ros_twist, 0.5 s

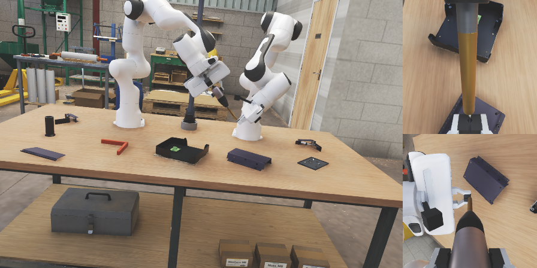R 450 121 318, 1 66 -75, 0 -75 -66, 37. L 449 245 193, 0 -64 -77, -100 0 0, 2. Camera 1781 46 527, -95 2 -30, -1 99 10

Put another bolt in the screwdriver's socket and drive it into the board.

right_twist: {linear: {x: 0.001, y: 0.003, z: -0.005}, angular: {x: 0.00, y: 0.00, z: 0.00}}
right_gripper: {position: 0.027}
left_twist: {linear: {x: 0.000, y: 0.000, z: 0.000}, angular: {x: 0.00, y: 0.00, z: 0.00}}
left_gripper: {position: 0.000}
